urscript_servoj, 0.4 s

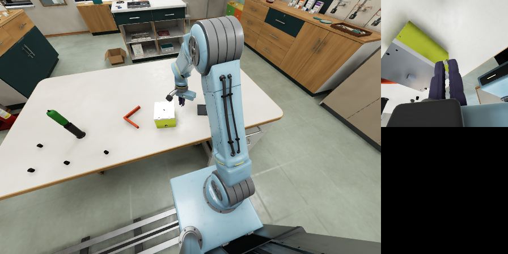R joints -6 28 -2 105 -9 59 26, 534 53 894, -7 8 -99, -67 -74 -2, 6. Torso joints 430. Base. Camera 9 163 1407, 55 -17 -81, -30 -95 0
servoj([-0.0994, 0.4964, -0.0303, 1.8317, -0.1499, 1.0315, 0.4481])
rq_move(234)
set_torso([0.430])
set_base([0.000, 0.000, 0.0000])

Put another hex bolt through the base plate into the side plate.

servoj([-0.4092, 0.3965, -0.1300, 1.9696, -0.3354, 0.7714, 0.7953])
rq_move(255)
